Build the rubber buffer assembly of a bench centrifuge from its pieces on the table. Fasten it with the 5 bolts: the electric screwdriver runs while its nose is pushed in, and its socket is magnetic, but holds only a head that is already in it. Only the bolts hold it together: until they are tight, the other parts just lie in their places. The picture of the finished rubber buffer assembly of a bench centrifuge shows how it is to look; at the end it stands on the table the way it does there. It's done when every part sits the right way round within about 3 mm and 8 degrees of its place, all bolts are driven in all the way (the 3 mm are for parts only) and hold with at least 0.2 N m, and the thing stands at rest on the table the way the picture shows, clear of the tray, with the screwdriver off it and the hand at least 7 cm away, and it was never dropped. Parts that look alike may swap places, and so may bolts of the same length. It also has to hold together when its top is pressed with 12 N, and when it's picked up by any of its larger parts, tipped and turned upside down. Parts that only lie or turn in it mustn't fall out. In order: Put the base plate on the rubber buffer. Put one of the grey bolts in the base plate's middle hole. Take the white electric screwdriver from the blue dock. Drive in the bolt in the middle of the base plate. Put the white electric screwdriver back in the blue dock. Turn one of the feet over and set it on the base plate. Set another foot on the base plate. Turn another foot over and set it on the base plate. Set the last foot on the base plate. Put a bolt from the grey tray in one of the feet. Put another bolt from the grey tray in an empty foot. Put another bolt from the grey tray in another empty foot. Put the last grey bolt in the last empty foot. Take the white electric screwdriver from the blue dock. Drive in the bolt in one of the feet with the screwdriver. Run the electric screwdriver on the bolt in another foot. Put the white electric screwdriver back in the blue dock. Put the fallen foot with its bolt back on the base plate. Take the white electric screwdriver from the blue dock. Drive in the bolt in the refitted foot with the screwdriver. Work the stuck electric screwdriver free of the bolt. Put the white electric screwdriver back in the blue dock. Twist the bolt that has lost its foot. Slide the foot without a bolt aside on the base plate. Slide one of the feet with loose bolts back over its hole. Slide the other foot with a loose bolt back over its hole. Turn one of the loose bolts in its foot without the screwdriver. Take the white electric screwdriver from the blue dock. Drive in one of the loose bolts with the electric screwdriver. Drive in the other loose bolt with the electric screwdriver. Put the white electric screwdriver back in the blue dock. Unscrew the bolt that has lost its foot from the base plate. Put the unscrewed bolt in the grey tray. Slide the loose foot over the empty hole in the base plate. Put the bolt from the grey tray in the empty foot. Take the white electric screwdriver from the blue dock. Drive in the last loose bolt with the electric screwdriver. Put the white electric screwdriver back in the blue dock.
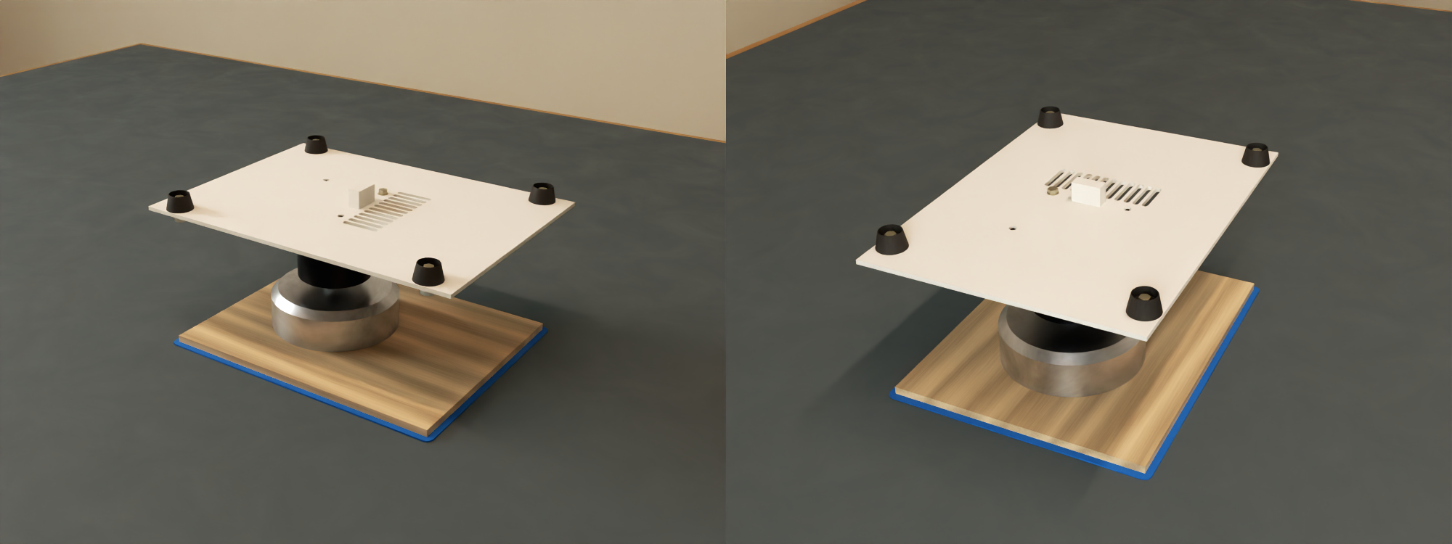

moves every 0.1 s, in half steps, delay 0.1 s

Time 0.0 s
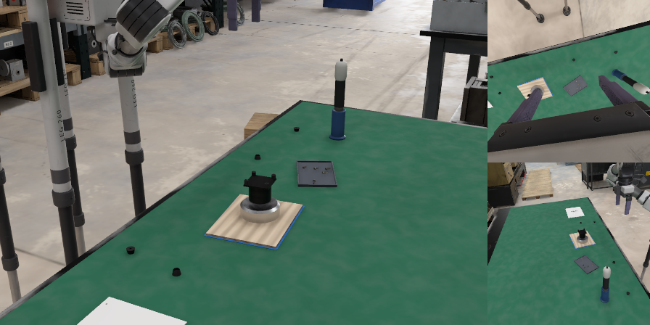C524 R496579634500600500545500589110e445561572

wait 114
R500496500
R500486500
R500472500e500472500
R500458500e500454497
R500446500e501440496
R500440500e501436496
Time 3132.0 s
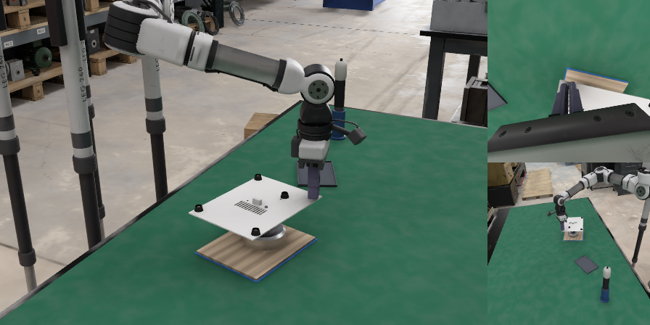C524 R531644530501600500478501402004e444561539

R500502500
hold
R500502500499498502500
hold
hold
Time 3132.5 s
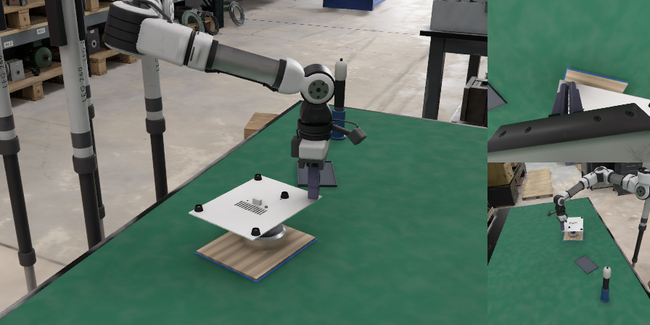C524 R531644530501600500479500402004e444561539

hold
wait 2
R502502501502498501500
hold
hold
R500502500
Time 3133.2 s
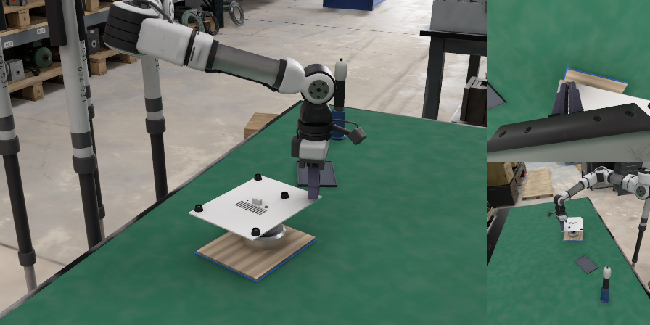C524 R531645530501600500479500402004e444561539

hold
hold
hold
R500502500500498500500
hold
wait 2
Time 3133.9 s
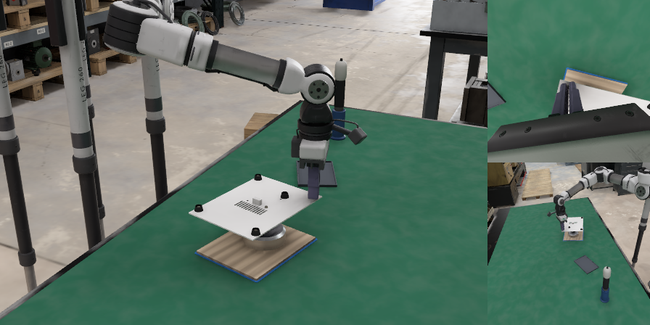C524 R531645530501600500480500402004e444561539

hold
hold
R500502500500498500500
hold
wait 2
R501502498
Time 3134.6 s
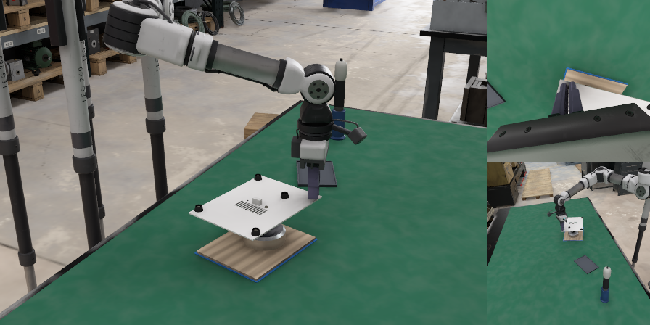C524 R531645530501600500481501402004e444561539

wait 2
R500502500499498502500
hold
R501502498
hold
R501502498502498501500
hold
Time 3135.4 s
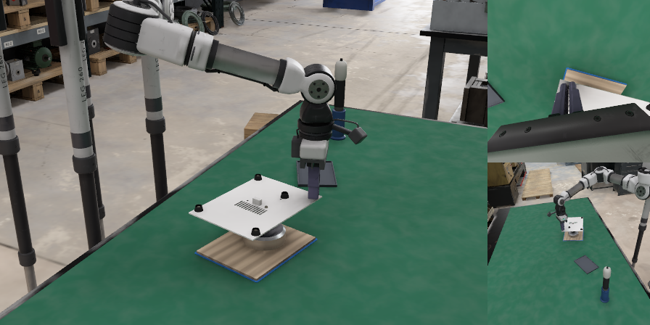C524 R531645530501600500482500402004e444561539

hold
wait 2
R501500498
hold
R500502500500498500500
hold
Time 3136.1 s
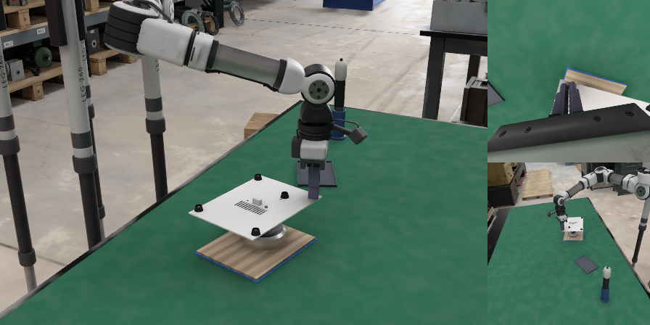C524 R531645530501600501483501401004e444561539

hold
hold
hold
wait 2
R500502500499498502500
hold
